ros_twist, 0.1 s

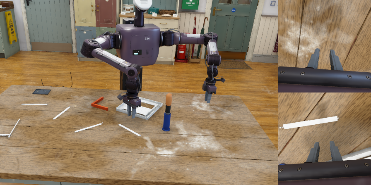R 497 -172 66, -1 -1 -100, -89 -45 1, 26. L 464 371 86, 0 -1 -100, 99 -17 0, 26. Base. Camera 1823 -579 862, -86 29 -42, 31 95 4

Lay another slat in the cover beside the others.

right_twist: {linear: {x: 0.021, y: -0.047, z: -0.013}, angular: {x: -0.04, y: -0.02, z: -1.48}}
right_gripper: {position: 0.028}
left_twist: {linear: {x: 0.000, y: 0.000, z: 0.000}, angular: {x: 0.00, y: 0.00, z: 0.00}}
left_gripper: {position: 0.026}
cmd_vel: {linear: {x: 0.000, y: 0.000}, angular: {z: 0.00}}
